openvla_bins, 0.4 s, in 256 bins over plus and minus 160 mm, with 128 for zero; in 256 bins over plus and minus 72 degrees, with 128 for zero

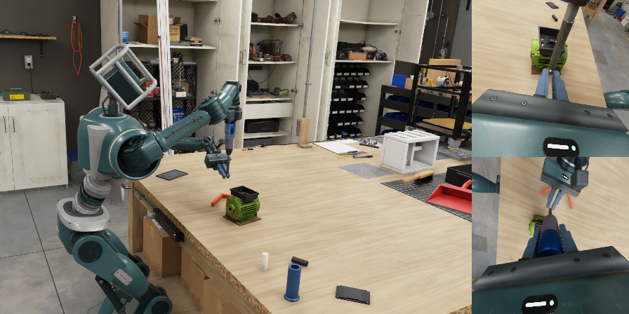R -25 -90 1982, -6 96 28, 44 -23 87, 35. L -44 81 2045, 40 68 -61, -87 9 -48, 9. Base. Camera 795, 6 -96 -28

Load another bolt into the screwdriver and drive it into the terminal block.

139 122 111 128 118 125 0 116 124 148 131 126 129 22 128 128 128
